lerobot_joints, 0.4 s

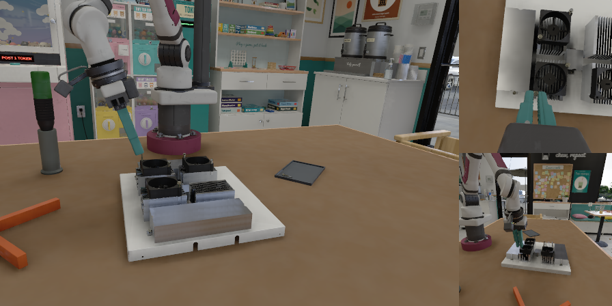R joints 39 33 107 3 62 -154, 313 -169 104, 3 32 -95, 100 -10 0, 6. Camera 949 -277 298, -85 43 -30, 43 90 5
{"j1.pos": 38.8, "j2.pos": 32.6, "j3.pos": 106.6, "j4.pos": 2.9, "j5.pos": 62.2, "j6.pos": -153.6, "grip.pos": 7}

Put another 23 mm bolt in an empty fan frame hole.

{"j1.pos": 38.9, "j2.pos": 33.0, "j3.pos": 106.8, "j4.pos": 3.2, "j5.pos": 61.6, "j6.pos": -153.7, "grip.pos": 0}
